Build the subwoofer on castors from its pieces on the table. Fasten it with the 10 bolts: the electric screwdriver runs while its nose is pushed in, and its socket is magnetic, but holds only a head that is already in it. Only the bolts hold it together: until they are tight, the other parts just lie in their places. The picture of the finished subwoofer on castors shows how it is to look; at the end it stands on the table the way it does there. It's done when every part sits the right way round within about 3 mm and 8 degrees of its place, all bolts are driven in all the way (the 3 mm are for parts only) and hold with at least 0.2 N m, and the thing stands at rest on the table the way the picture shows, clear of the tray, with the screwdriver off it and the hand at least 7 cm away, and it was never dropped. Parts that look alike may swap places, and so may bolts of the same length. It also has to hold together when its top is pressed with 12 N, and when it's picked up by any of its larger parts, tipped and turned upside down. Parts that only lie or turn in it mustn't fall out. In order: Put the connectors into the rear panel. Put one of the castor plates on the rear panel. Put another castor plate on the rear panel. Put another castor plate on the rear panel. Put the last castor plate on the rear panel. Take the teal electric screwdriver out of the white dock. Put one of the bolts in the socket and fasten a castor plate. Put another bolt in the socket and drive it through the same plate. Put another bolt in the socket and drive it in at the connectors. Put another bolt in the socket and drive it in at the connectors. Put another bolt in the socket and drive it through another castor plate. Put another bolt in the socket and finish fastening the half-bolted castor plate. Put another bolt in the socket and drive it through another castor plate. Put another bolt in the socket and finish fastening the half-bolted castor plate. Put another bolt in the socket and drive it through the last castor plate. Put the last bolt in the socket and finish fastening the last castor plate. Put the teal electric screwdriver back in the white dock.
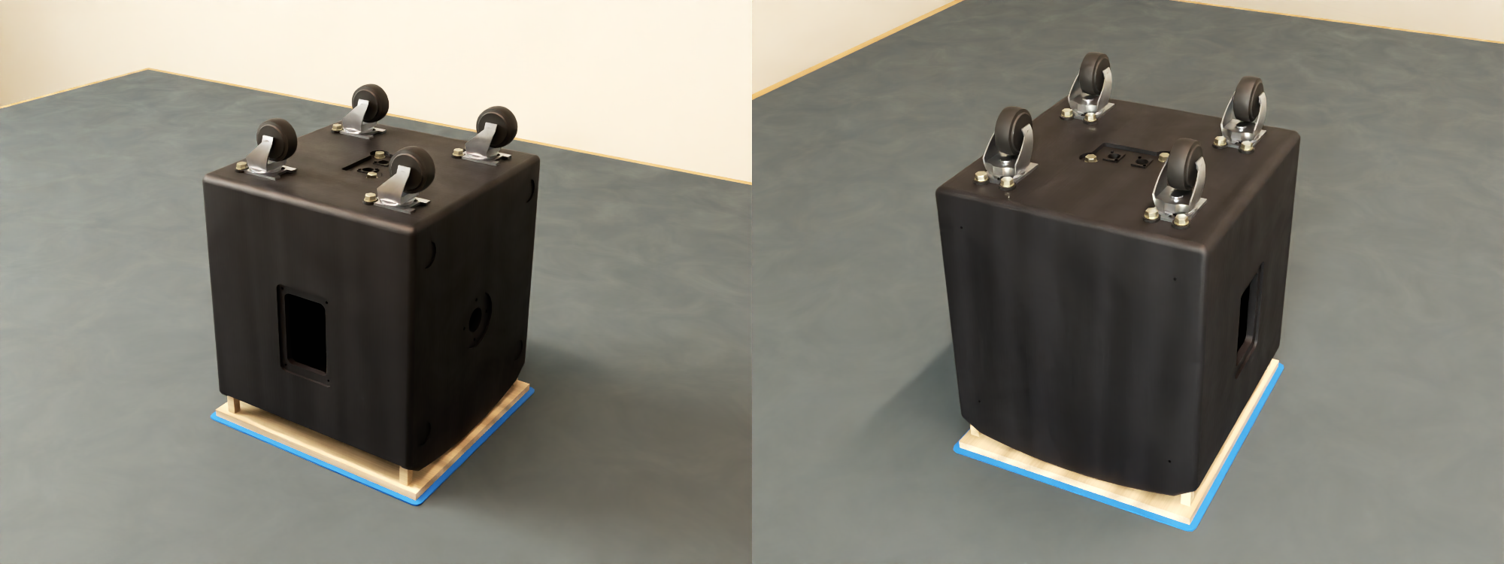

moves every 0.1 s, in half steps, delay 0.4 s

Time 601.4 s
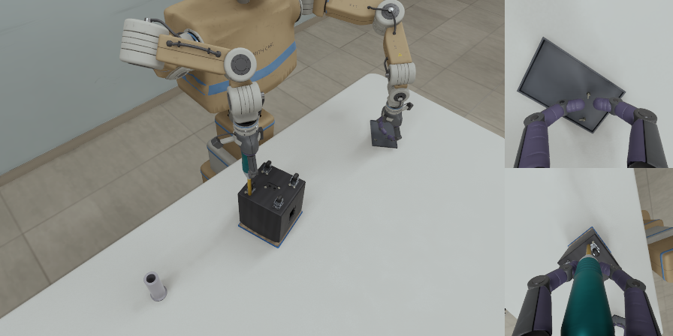C549 R492685413502600501473499596025t500478646i500520646e438602429 L626755512511599506545500411011t500514630i500487630e608652550

R498504501 L498506501
L498506501
R497504502 L498508501
L498508501
Ri500463480 L498496501
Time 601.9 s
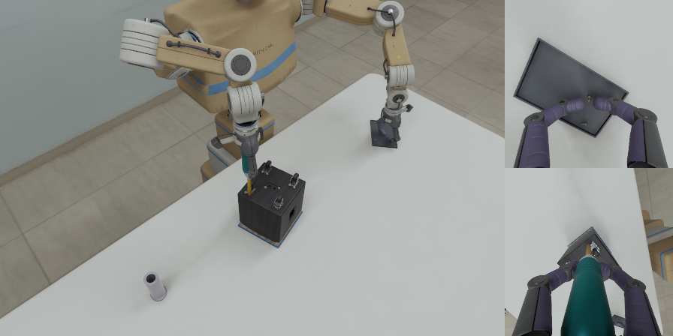C549 R492686413502600501473500596025t500478646i500520646e438602429 L626758512512599505542500409011t500514630i500487630e608654550

hold
hold
hold
hold
hold
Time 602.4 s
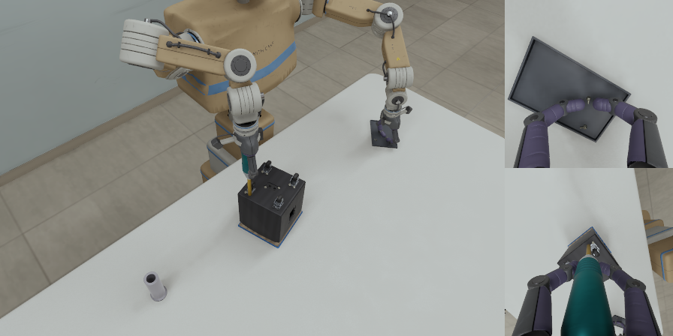C549 R492686413502600501473500596025t500478646i500520646e438602429 L626759512512599505540500408010t500514629i500487630e608655549

hold
L497498502t500494500i500505500
R497504502
hold
L500498503t500496500i500505500
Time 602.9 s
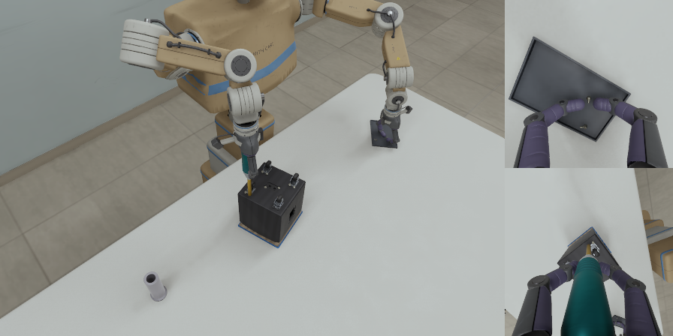C549 R492686413502600501473499596025t500478646i500520646e438602429 L626759512512599505540500409011t500514630i500487630e608655550

Li500505500
L498492501t500499500i500502500
R498504501 Lt500500499i500503498
L498500501t500497497i500505496
R497504502
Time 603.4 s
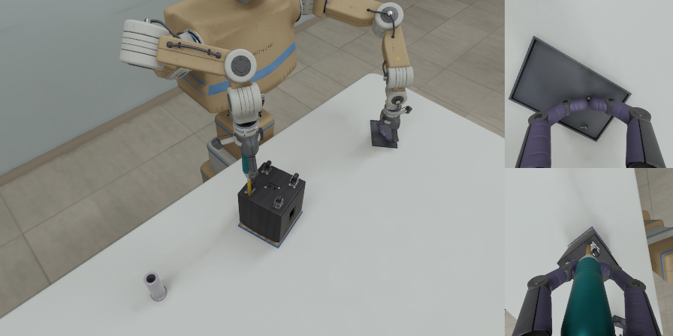C549 R492686413502600501472500596025t500478646i500520646e438602429 L626759512512599505540500409000t500508630i500492630e608655550

L498500501i500505497
hold
Lt500496498i500507497
L498494501t500494497i500509495
L498490501
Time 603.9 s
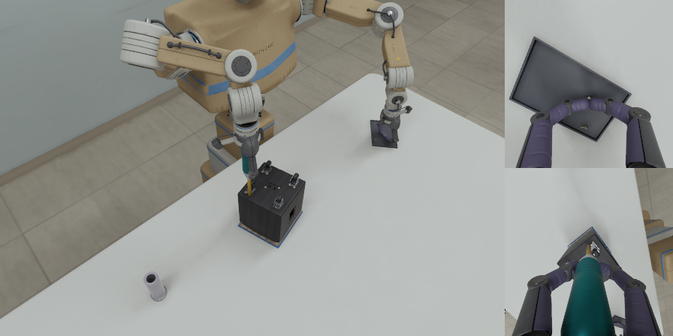C549 R493686413502600501473499596025t500478646i500520646e438602429 L626759512512599505540500409000t500507629i500494630e608655550

L498482501t500494496
L498478501
L500474503
L498478504
L497486502
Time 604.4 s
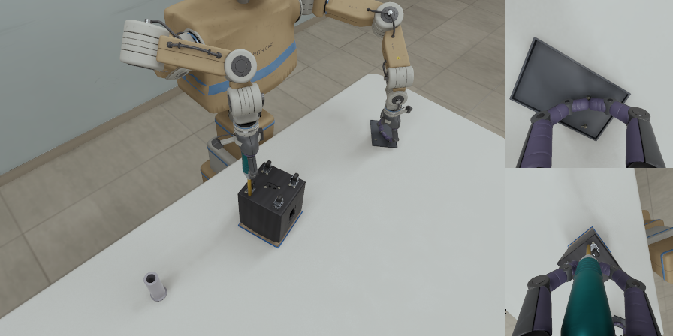C549 R493686413502600501473500596025t500478646i500520646e438602429 L626759512512599505540500409000t500507630i500494631e608654550

L498492501
hold
hold
hold
hold
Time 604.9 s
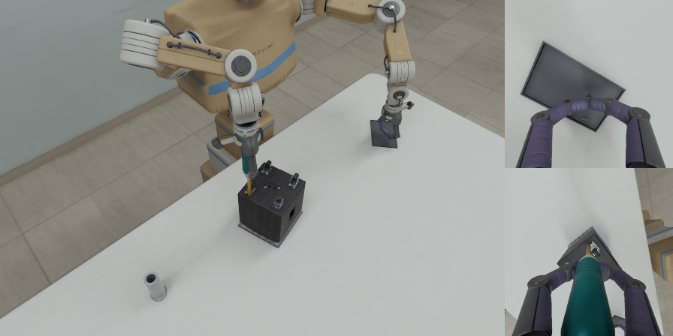C549 R492686413502600501473500596025t500478646i500520646e438602429 L626754512512599505540500409000t500507630i500494631e609651551

hold
hold
hold
hold
hold
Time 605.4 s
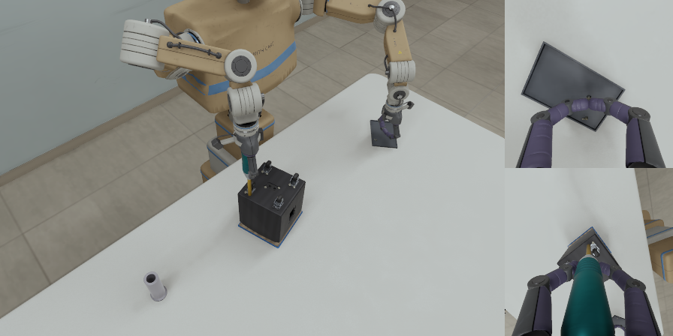C549 R493686413502600501473500596025t500478646i500520646e438602429 L626754512512599505540500409000t500507630i500494631e609651551

hold
hold
hold
hold
hold
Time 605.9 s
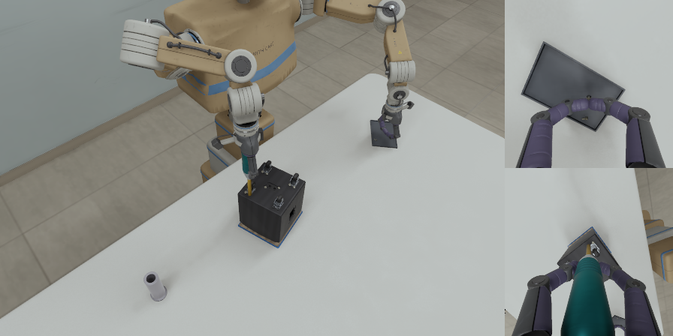C549 R493686413502600501473500596025t500478646i500520646e438602429 L626754512512599505540500409000t500507630i500494631e609651551

hold
hold
Li500510494
hold
hold
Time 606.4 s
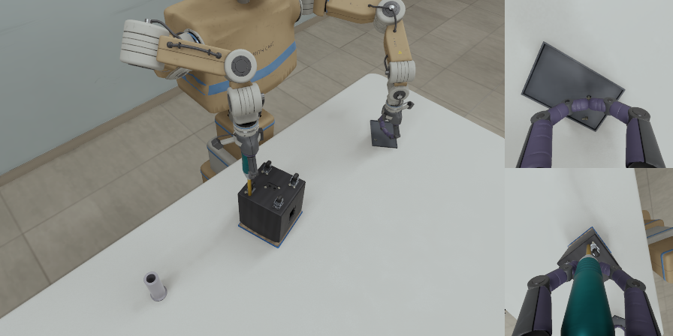C549 R493686413502600501473500596025t500478646i500520646e438602429 L626754512512599505540500409000t500507630i500494631e609651551

hold
hold
hold
hold
hold
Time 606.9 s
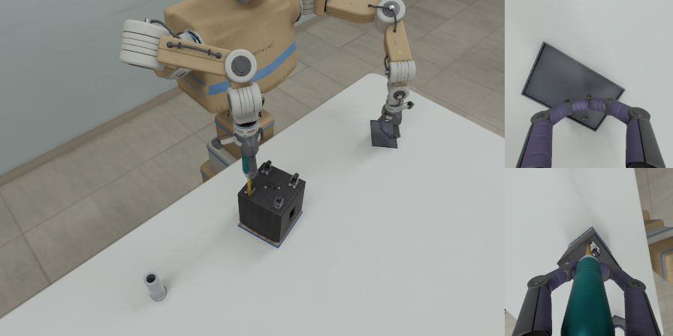C549 R493686413502600501473500596025t500478646i500520646e438602429 L626754512512599505540500409000t500507630i500494631e609651551

hold
hold
hold
hold
hold
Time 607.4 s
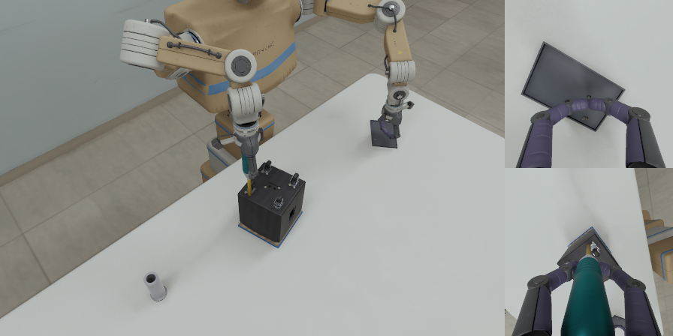C549 R493686413502600501473500596025t500478646i500520646e438602429 L626754512512599505540500409000t500507630i500494631e609651551

hold
hold
hold
hold
hold
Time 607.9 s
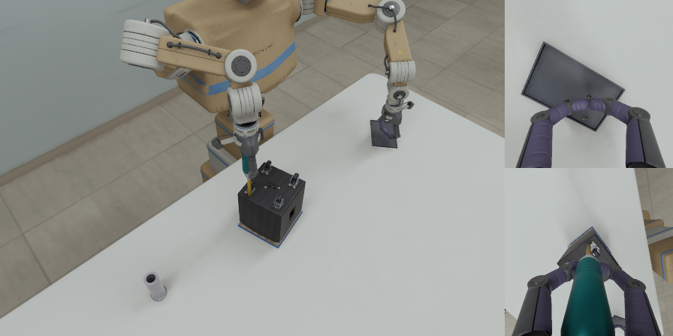C549 R493686413502600501473500596025t500478646i500520646e438602429 L626754512512599505540500409000t500507630i500494631e609651551

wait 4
R497494502 L498494501500490500500
R497480502 L498492501500478500500
R498460501 L496486501500458500500
R505444507500502497500 L490482500500438500500
R520448525507510493500 L482482498500420500500
R539460541514520488500 L472482495500406500500
R555476554519526485500 L463482492500400500500e487502475
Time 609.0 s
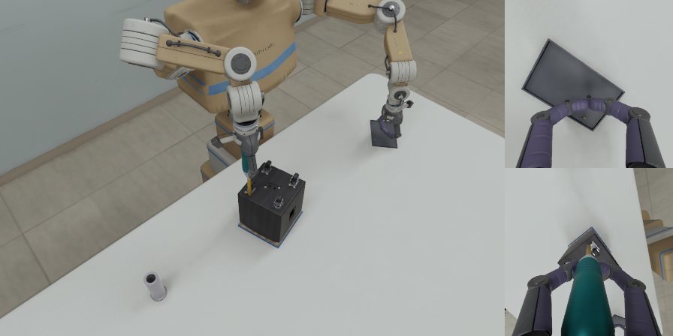C549 R492684413502600501473499596025t500478646i500520646e438602429 L626753512511599507551500414000t500507630i500494631e609651551

R569488564522532480500 L453480489500396500500e487490475
R573498569525534480500 L448480488500394500500e491486480
R570508568529534482500 L446482489501396502500e495490486
R571514567532532483500 L449480489501394502500e498490494
R569520564532530483500 L450482491501396502500e500494500
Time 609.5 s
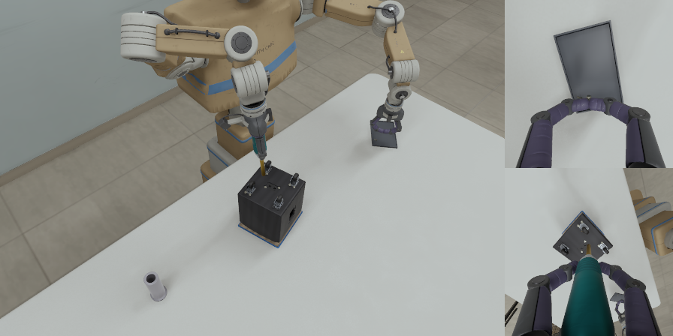C549 R500675420510599508484493599025t500478646i500520646e438599431 L620749511505599512594500466000t500507630i500494631e607653548

R560526558530530484500 L450486491503394505500e501498502
R554534553530528487500 L450492491504390509500
R546540546528526488500e513554474 L455496492506388515500
R545540544528524488500 L461494493506388523500
R540544543526522489500 L465498495502390528500
